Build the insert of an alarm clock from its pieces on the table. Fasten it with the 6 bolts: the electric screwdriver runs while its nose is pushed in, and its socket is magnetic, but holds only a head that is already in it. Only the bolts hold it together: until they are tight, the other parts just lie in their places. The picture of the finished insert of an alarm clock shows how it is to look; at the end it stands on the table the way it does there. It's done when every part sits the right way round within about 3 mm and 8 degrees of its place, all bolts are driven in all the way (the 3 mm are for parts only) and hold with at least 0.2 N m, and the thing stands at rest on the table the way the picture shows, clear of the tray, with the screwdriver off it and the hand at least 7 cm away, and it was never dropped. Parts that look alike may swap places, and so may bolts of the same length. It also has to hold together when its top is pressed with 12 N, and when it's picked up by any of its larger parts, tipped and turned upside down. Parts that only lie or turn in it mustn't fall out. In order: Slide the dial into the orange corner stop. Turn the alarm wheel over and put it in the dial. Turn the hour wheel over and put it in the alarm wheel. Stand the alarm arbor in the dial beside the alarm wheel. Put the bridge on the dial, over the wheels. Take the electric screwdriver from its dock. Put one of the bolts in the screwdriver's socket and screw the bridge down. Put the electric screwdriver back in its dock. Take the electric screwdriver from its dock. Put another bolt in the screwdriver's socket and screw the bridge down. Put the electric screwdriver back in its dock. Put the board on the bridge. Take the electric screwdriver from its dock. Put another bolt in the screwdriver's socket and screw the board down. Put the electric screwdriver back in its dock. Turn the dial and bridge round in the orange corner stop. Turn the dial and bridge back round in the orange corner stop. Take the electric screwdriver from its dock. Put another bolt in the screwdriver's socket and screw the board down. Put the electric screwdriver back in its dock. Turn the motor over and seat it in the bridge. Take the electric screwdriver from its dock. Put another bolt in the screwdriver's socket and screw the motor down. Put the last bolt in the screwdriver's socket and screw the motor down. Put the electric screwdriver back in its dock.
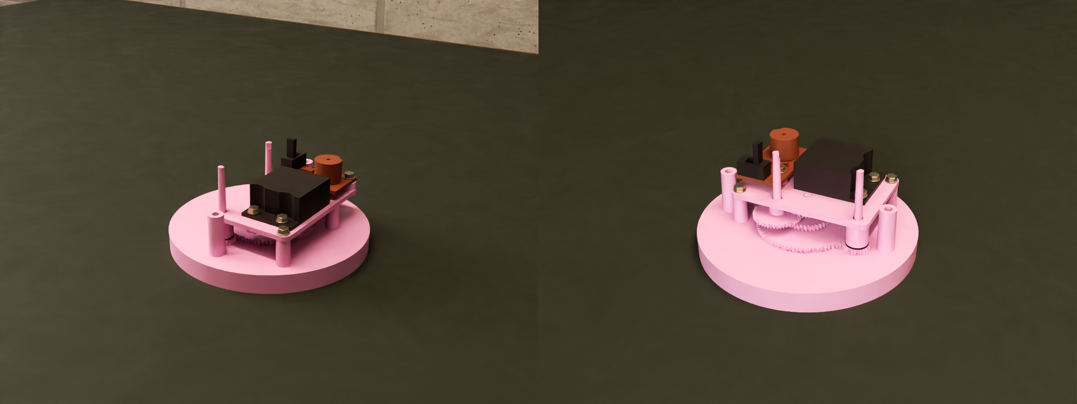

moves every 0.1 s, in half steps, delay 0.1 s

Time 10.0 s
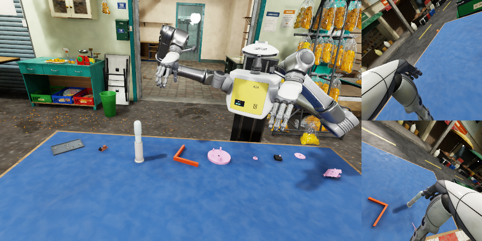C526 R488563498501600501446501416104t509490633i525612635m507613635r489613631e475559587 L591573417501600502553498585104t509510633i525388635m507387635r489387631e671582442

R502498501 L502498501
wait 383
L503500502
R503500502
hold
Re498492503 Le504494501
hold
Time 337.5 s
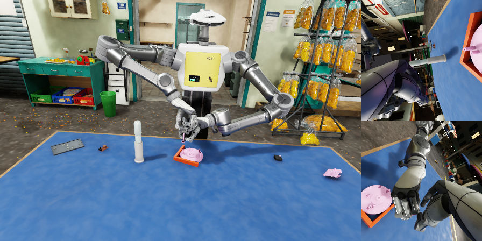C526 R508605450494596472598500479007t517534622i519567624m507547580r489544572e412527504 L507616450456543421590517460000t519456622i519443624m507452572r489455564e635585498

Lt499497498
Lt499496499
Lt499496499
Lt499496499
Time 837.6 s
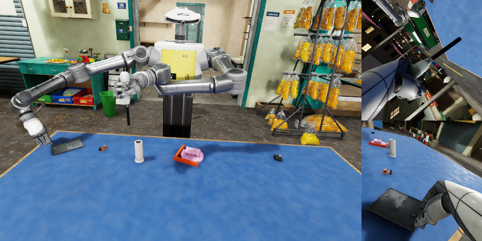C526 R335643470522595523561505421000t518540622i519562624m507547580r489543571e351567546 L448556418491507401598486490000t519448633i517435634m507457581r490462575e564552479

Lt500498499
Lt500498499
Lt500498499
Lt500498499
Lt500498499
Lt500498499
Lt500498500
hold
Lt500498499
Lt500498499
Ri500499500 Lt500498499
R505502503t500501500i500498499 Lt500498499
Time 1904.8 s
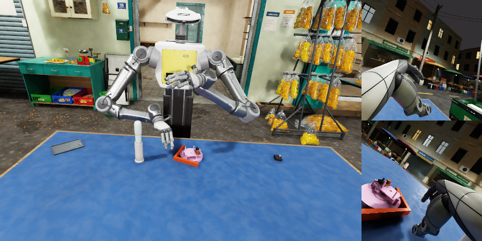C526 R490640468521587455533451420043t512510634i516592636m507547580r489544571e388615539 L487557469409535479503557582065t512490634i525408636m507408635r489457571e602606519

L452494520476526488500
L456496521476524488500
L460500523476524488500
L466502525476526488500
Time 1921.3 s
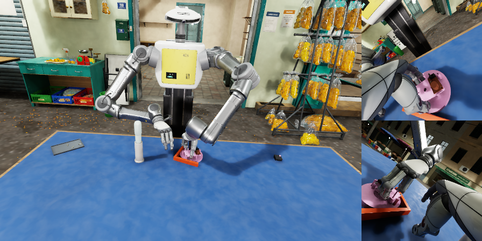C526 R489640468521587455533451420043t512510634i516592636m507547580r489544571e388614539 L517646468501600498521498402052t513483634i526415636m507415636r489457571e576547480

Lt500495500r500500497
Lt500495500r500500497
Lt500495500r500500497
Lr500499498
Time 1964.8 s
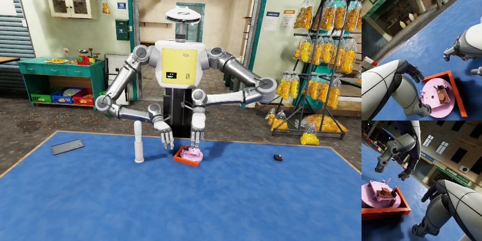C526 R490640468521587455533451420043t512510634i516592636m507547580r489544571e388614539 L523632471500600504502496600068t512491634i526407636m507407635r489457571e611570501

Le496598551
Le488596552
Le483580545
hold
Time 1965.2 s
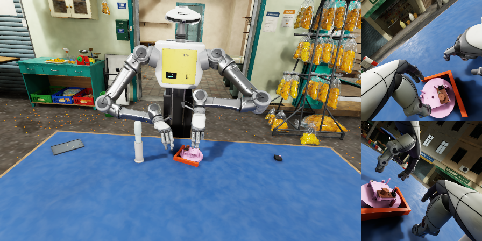C526 R490640468521587455533451420043t512510634i516592636m507547580r489544571e388614539 L523632470499600504502496600068t512491634i526407636m507407635r489457571e611590512

L499500502
hold
hold
hold
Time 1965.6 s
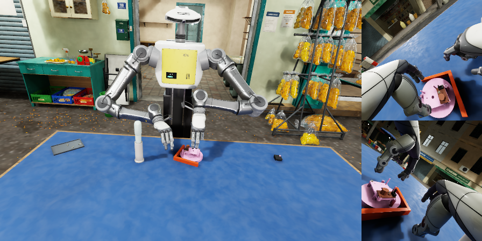C526 R490640468521587455533451420043t512510634i516592636m507547580r489544571e388614539 L523633470500600503502497600068t512491634i526407636m507407635r489457571e609595515

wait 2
Rt500497500i500504500
Rt498490501i500508501
Rt497484500i500516500
Rt498488500i500516499
Rt498490498
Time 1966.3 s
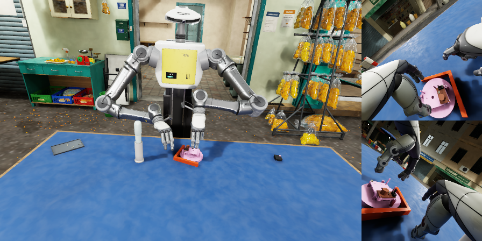C526 R490640468521587455533451420058t510500635i516601636m507547580r489544571e388614539 L523633470500600503502497600068t512491634i526407636m507407635r489457571e609595514

Ri500504499
hold
Rt500498499
hold
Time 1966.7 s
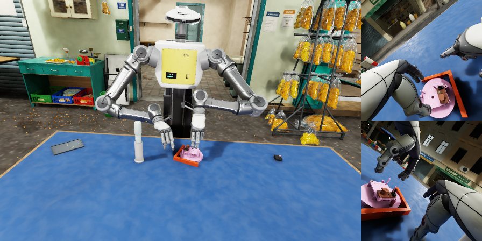C526 R490640468521587455533451420072t509491633i516611635m507547580r489544571e388614539 L523633470500600503502497600068t512491634i526407636m507407635r489457571e609595514

Rt500499500
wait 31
Li500499500
Lt499504501i500494501m499497500r500501505
Lt498511501i499490501m499490501r499498528
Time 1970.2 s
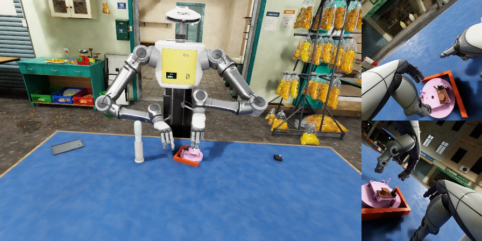C526 R490640468521587455533451420074t509490633i516612634m507547580r489544571e388614539 L523633470500600503502497600068t512491634i526407636m507407635r489457571e609595514

Lt497516500i499485500m499484501r498477552
Lt498514498i499487498m500484499r498438553
Lm500489499r500438531
Lm500495499r501454507
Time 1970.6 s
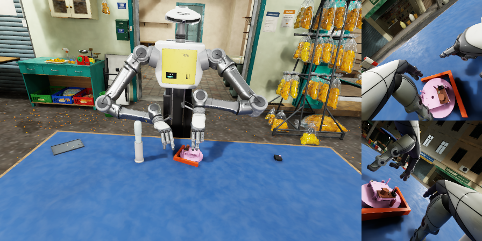C526 R490640468521587455533451420074t509490633i516612634m507547580r489544571e388614539 L523633470500600503502497600099t509507634i525390636m506392636r487434625e609595514

Lr501481498
Lr501492499
hold
hold
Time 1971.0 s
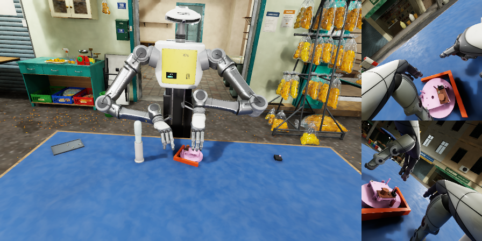C526 R490640468521587455533451420074t509490633i516612634m507547580r489544571e388614539 L523633470500600503502497600104t509510633i524393636m506387635r488388631e609595514

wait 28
R499494502t501504501i500498501
R497482498499498502500t501508501i500495501 L493496503497504498500
R493466493498494503500t502510501i500492501 L486496502492508494500
R488442486498490503500t502511500i500492500 L478494504487514491500
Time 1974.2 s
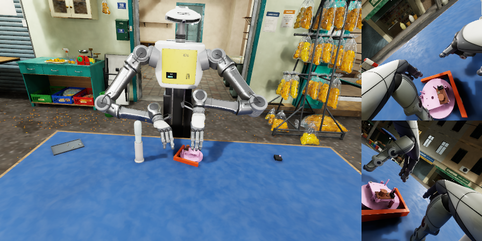C526 R489638467521587455535451420065t510496634i516606636m507547580r489544571e387613539 L522632470501600501504499600104t509510633i524393636m506387635r489387631e609595514

R484420481497486505500t502510500i500495499e464436450 L471492504483520486500
R483406479495484507500t502510497 L465488505480524483500
R480402476497484508500t502509494i500496499 L461488507478524482500
R479404478497484508500t503510490i500493496e458402451 L461488507478524482500
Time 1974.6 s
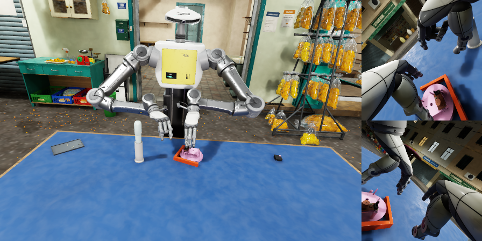C526 R486621463522587455545450426048t512509633i516598636m507547580r489544571e380601530 L516630470511599487520511597104t509510633i524393636m506387635r489387631e604595510

R477404481497484508500t503510491i500490493 L461488507478526482500
R474400484500484507500t502510494i500490490 L461488507478526482500
R470400487501484508500t502508497i500490491 L463490508478526482500
R469404485501484508500t501505499i501491495 L463490508478526482500
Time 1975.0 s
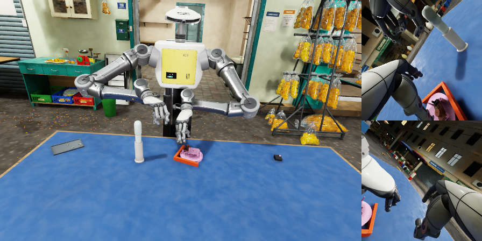C526 R480600458522587457556452432028t515522623i516585627m507547580r489544571e371579521 L507627471520593468540522589104t509510633i524393636m506387635r489387631e596594504

R464416482501482508500i501490498e460376499 L465490508480524483500e471482472
R452436478503478510500i501490500 L468490507480524483500
R434456479506476512500t500502500i501489500 L468490507479526481500
R419478483508476513500t500503500i501489500 L467490506479526481500
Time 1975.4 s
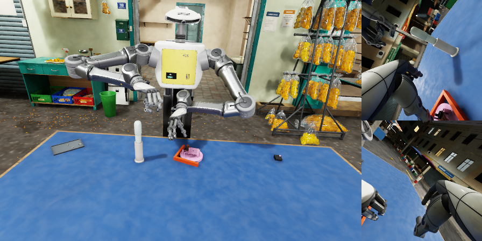C526 R471584454522590461569458441019t515525622i518573624m507547580r489544571e362553521 L499625471524583449559529575104t509510633i524393636m506387635r489387631e589591499

R409492487510476514500t501506500i501493500 L467490506480524483500
R411496491511480512500t501508500i500495500 L471492504481522485500
R419496494510484510500t502510500i501496500 L476496503483520486500
R427496496510486510500t500501500i500498499 L480496501486518488500e484476484
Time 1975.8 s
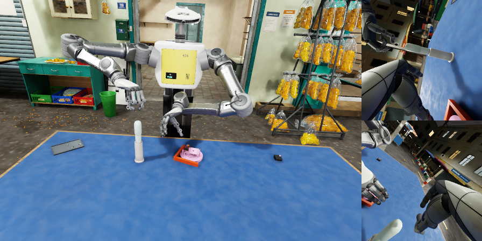C526 R452583451519594471581468451008t517532622i518565624m507547580r489544571e356528532 L492623472524571433575530559104t509510633i524393636m506387635r489387631e583587495

R435496496510490510500t500506498i501491496m500500499r500500498 L479496502487516491500
R441496500509492509500t501512496i503485493m500500496r500500497 L481494503487516491500
R443500504511490508500t502518493i504482490r500500497 L479496505488516489500
R431500508515488510500t501515494i502488493m500500497r500500497 L473492503485520487500
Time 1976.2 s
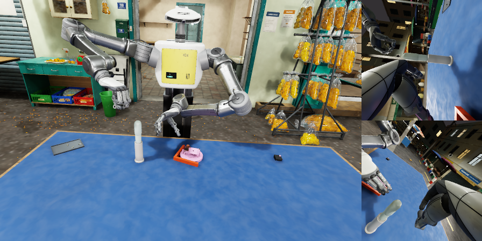C526 R437582450516596477586475456000t518541620i521553620m507547577r489544569e357511537 L487622472521561424584529546104t509510633i524393636m506387635r489387631e579584492

R418500513518486510500t499498502i498509504m500500502r500500503 L469492505480524483500
R409500515518486510500m500499504 L469490505478526482500e475466480
R408500513519488508500 L472492505478524482500
R407500518519490508500m500500502 L472492502480524483500
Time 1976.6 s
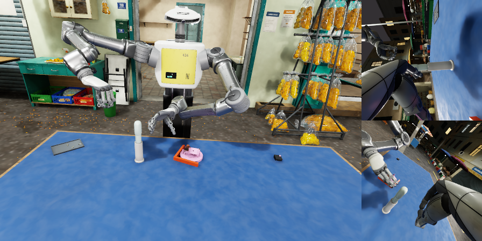C526 R418583452512599488591484462000t518541621i520560623m507546579r489544571e354513542 L479620472513547413594523527104t509510633i524393636m506387635r489387631e574579488

R409504522519490508500 L470494501480526483500
R413522522517492507500 L469494503478526482500e474462482
R419542521517494507500 L469492503478526482500
R429560521517496504500 L470490501481526482500
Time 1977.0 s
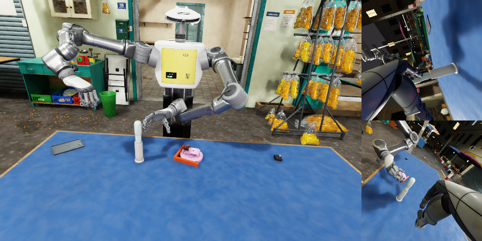C526 R399586457508600500594492466000t518540622i519562623m507547580r489544572e352515545 L472618472501530405599512505104t509510633i524393636m506387635r489387631e569572485

R439574521515496503500e504526476 L472490502481526482500
R445580520514496505500 L470490501478524482500
R447578519514496505500 L470490501478524482500e469456488
R444576524512498504500 L472492502481524485500
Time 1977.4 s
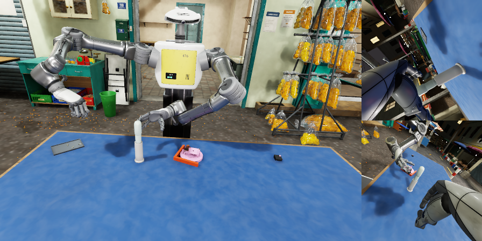C526 R385602460506599510595497468000t518540622i519562623m507547580r489544572e352521542 L464616473486515402599498486104t509510633i524393636m506387635r489387631e564565482

R443578529512498504500 L473494503485520487500
R443576529513498502500 L483494503490514490500
R447574527512500501500 L490494503495508494500
R450576526512500501500 L499496502
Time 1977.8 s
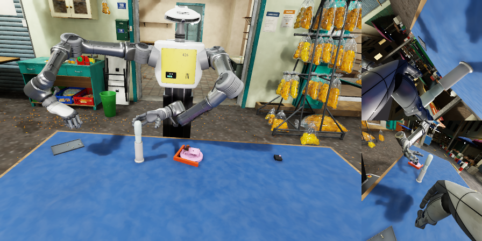C526 R372619466506598520595501469000t518540622i519562623m507547580r489544572e352528538 L458615473474507404596487474104t509510633i524393636m506387635r489387631e559557480

R452578527510500502500
R454576527510500502500
R460568523510500502500e518554464
R470550518509500501500 Le496496499
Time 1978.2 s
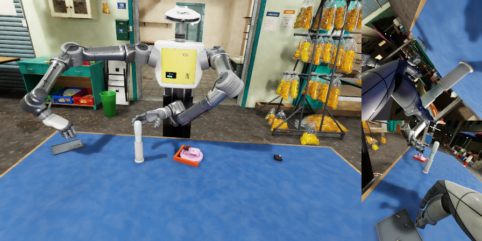C526 R361636472506596528595503469000t518540622i519562623m507547580r489544572e354540533 L458615473474507404595486473104t509510633i524393636m506387635r489387631e559556480

R482528512e510536485
R494510508
hold
hold
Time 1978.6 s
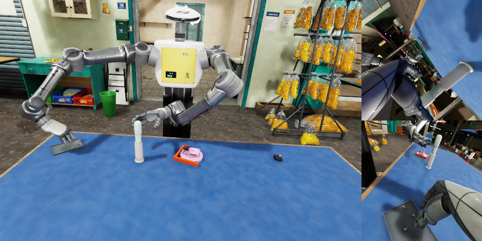C526 R357642474506595531595504469000t518540622i519562623m507547580r489544572e356546530 L458615473474507404595486473104t509510633i524393636m506387635r489387631e558556480

hold
R502498501
hold
hold
hold
